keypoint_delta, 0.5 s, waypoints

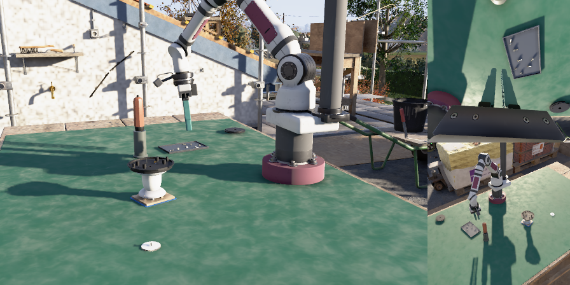R -83 301 1427, 10 99 -4, -11 6 99, 11. Camera 391, 0 24 97, 100 1 0

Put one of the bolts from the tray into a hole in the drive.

R509561561487501501516498497
